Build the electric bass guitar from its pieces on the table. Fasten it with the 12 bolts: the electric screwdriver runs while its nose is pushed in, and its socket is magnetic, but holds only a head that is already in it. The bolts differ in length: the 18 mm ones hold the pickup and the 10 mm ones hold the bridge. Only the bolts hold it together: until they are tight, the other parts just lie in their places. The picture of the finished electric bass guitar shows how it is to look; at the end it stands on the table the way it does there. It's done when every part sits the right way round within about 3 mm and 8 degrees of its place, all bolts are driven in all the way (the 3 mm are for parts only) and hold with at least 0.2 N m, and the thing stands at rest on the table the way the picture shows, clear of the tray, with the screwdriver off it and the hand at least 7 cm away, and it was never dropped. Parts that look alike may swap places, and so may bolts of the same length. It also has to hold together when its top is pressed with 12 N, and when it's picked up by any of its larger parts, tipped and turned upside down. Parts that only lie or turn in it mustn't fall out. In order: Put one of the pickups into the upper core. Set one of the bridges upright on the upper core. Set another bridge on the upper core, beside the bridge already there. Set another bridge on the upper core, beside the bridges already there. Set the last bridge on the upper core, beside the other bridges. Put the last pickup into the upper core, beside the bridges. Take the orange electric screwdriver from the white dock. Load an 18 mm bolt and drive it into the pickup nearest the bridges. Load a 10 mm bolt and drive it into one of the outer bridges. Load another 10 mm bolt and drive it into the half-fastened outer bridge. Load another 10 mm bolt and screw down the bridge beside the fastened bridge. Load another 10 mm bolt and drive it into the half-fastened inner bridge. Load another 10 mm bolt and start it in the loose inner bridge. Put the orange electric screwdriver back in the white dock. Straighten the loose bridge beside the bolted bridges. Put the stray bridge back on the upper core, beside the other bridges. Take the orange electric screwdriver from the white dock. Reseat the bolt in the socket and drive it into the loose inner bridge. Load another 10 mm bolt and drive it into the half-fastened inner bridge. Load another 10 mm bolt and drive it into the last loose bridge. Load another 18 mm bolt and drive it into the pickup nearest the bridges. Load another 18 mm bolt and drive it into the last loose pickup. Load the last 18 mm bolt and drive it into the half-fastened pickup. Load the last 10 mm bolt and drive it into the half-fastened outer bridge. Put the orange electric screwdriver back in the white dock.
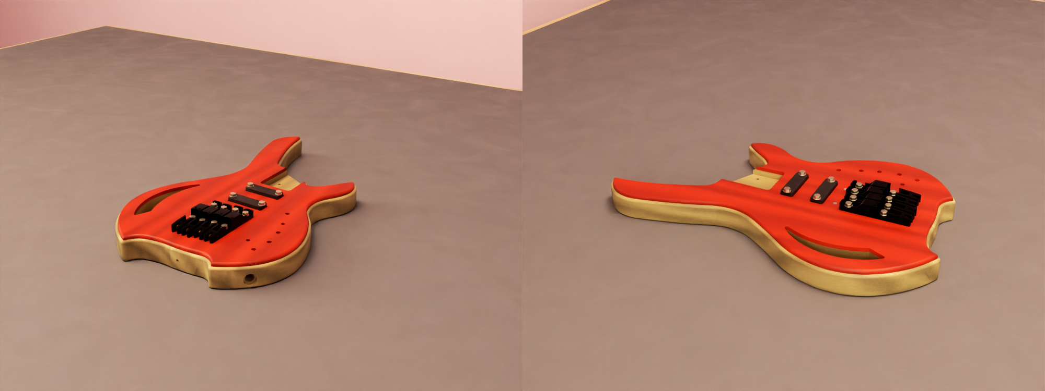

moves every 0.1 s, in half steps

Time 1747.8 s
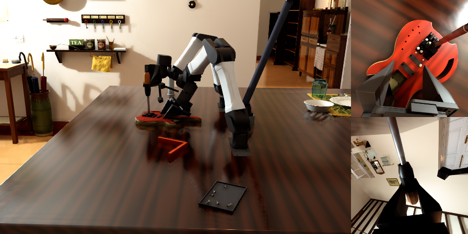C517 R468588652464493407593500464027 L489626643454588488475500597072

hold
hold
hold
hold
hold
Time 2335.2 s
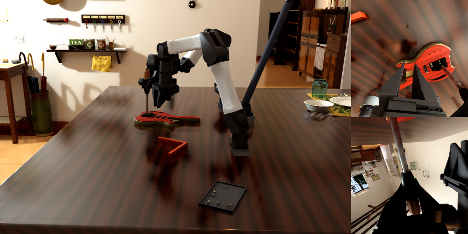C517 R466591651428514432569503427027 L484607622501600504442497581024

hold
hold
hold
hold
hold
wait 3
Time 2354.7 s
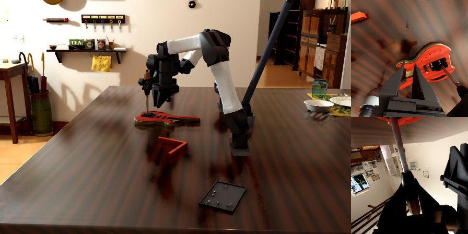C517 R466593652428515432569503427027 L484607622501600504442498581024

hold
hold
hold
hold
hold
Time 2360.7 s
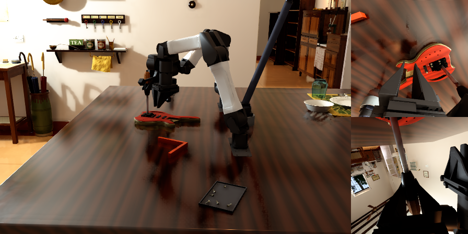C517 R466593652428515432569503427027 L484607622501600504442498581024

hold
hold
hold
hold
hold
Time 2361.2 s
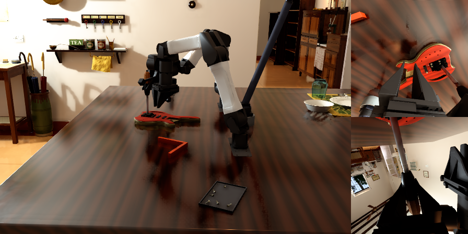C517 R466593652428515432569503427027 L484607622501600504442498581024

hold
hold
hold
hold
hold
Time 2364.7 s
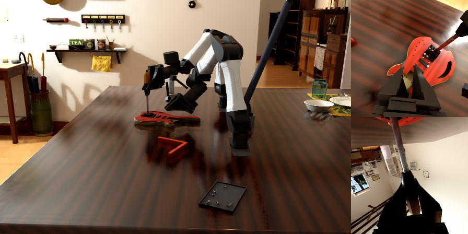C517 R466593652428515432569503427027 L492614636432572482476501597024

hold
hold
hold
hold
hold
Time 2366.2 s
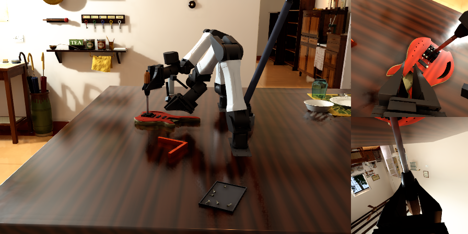C517 R466593652428515432569503427027 L492614637432571483476501597024

hold
hold
hold
hold
hold
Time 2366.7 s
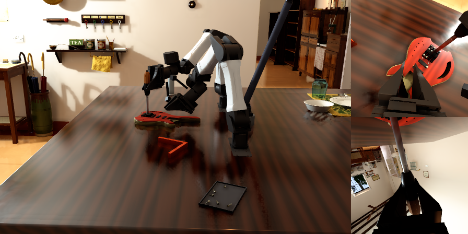C517 R466593652428515432569503427027 L492614637432571483476501597024

hold
hold
hold
hold
hold
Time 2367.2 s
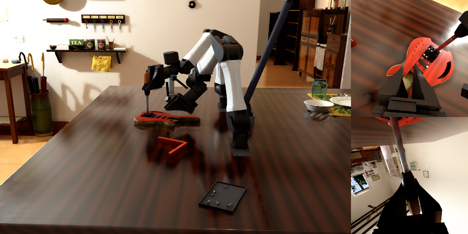C517 R466593652428515432569503427027 L492614637432571483476501597024

hold
hold
hold
hold
hold
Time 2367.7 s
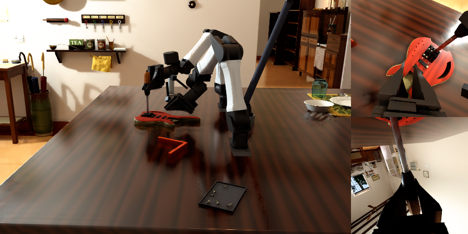C517 R466593652428515432569503427027 L492614637432571483476501597024

hold
hold
hold
hold
hold
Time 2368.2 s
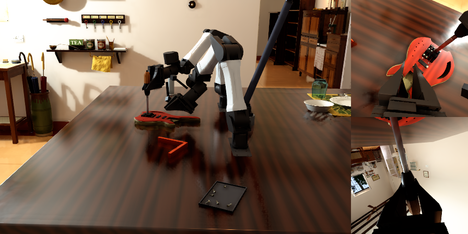C517 R466593652428515432569503427027 L492614637432571483476501597024

hold
hold
hold
hold
hold
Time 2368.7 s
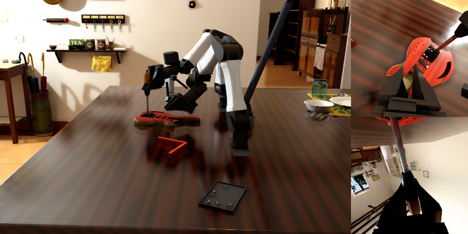C517 R466593652428515432569503427027 L492614637432571483476501597024

hold
hold
hold
hold
hold
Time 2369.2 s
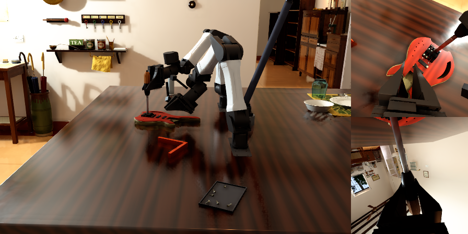C517 R466593652428515432569503427027 L492614637432571483476501597024

hold
hold
hold
hold
hold
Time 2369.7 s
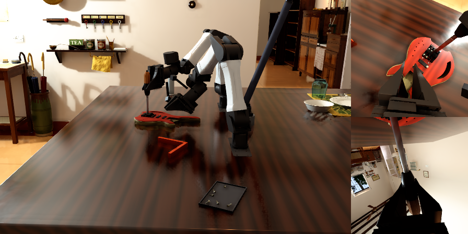C517 R466593652428515432569503427027 L492614637432571483476501597024

hold
hold
hold
hold
hold
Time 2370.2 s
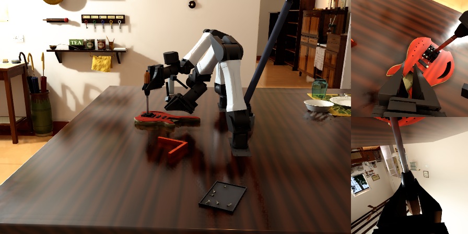C517 R466593652428515432569503427027 L492614637432571483477501597024

hold
hold
hold
hold
hold
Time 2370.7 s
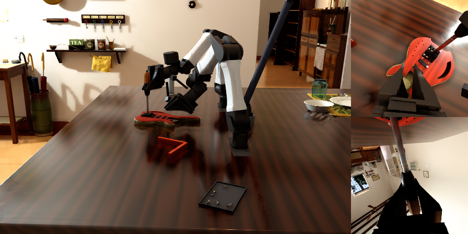C517 R466593652428515432569503427027 L492614637432571483477501597024

hold
hold
hold
hold
hold
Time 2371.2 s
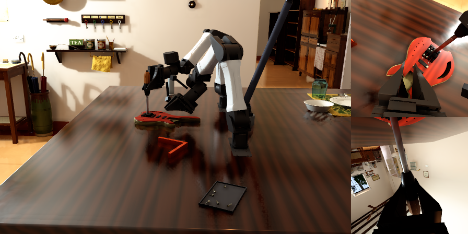C517 R466593652428515432569503427027 L492614637432571483477501597024

hold
hold
hold
hold
hold
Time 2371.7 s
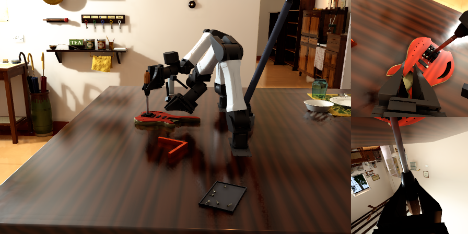C517 R466593652428515432569503427027 L492614637432571483477501597024

hold
hold
hold
hold
hold
hold
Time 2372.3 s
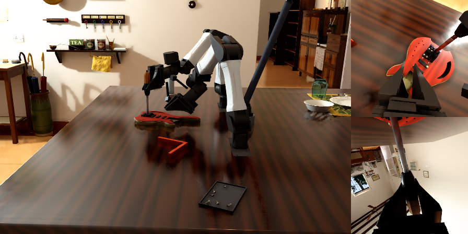C517 R466593652428515432569503427027 L492614637432571483477501597024

hold
hold
hold
hold
hold
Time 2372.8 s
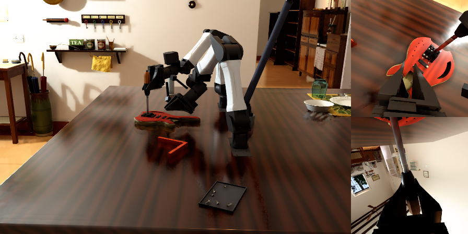C517 R466593652428515432569503427027 L492614637432571483477501597024

hold
hold
hold
hold
hold
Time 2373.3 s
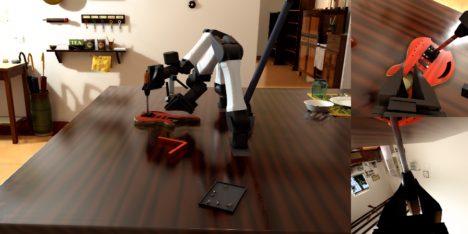C517 R466593652428515432569503427027 L492614637432571483477501597024

hold
hold
hold
hold
hold
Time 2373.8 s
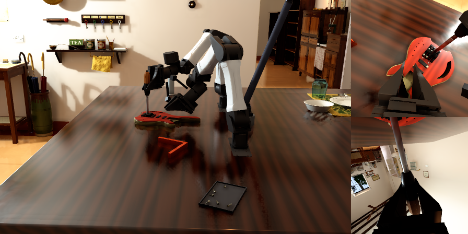C517 R466593652428515432569503427027 L492614637432571483477501597024

hold
hold
hold
hold
hold
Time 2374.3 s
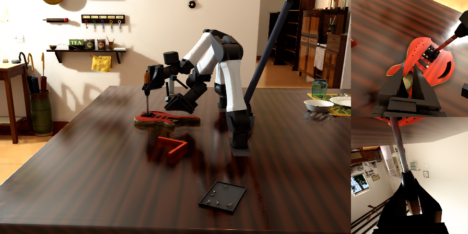C517 R466593652428515432569503427027 L492614637432571483477501597024

hold
hold
hold
hold
hold
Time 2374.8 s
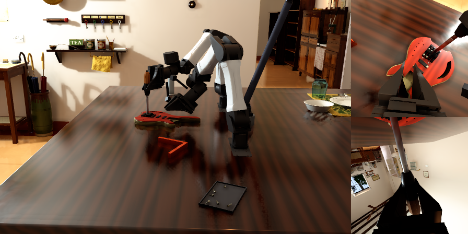C517 R466593652428515432569503427027 L492614637432571483477501597024

hold
hold
hold
hold
hold
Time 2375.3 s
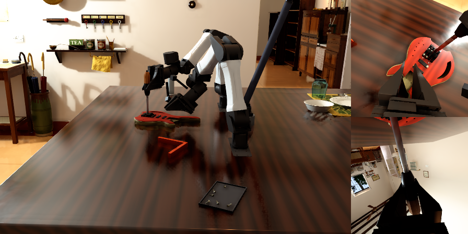C517 R466593652428515432569503427027 L492614637432571483477501597024

hold
hold
hold
hold
hold
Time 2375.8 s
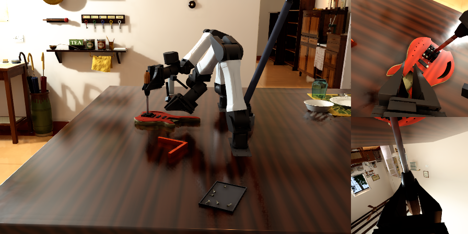C517 R466593652428515432569503427027 L492614637432571483477501597024

hold
hold
hold
hold
hold
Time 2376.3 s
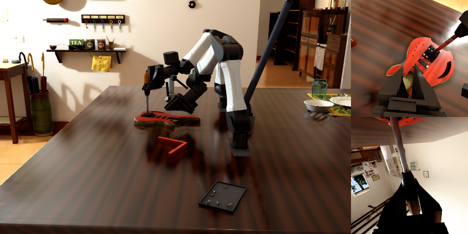C517 R466593652428515432569503427027 L492614637432571483477501597024

hold
hold
hold
hold
hold
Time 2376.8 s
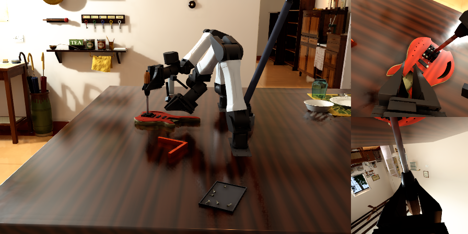C517 R466593652428515432569503427027 L492614637432571483477501597024

hold
hold
hold
hold
hold
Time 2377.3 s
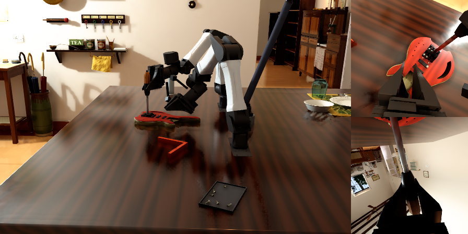C517 R466593652428515432569503427027 L492614637432571483477501597024

hold
hold
hold
hold
hold
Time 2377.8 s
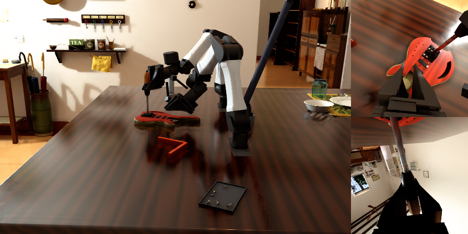C517 R466594652428515432569503427027 L492614637432571483477501597024

hold
hold
hold
hold
hold
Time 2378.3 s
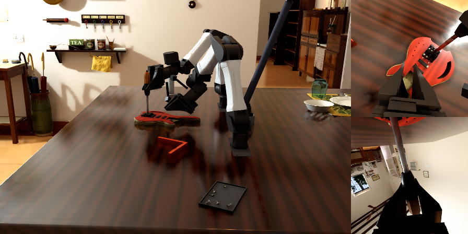C517 R466594652428515432569503427027 L492614637432571483477501597024

hold
hold
hold
hold
hold
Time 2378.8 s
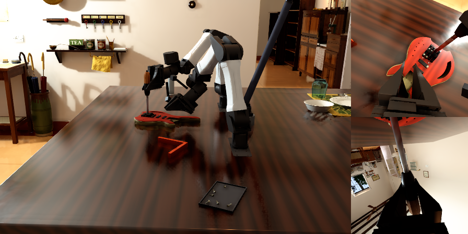C517 R466594652428515432569503427027 L492614637432571483477501597024

hold
hold
hold
hold
hold
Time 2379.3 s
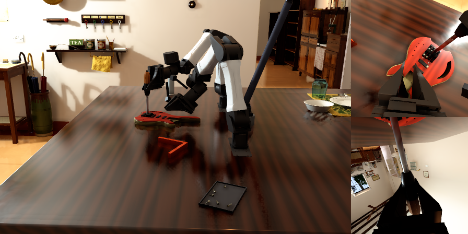C517 R466594652428515432569503427027 L492614637432571483477501597024

hold
hold
hold
hold
hold
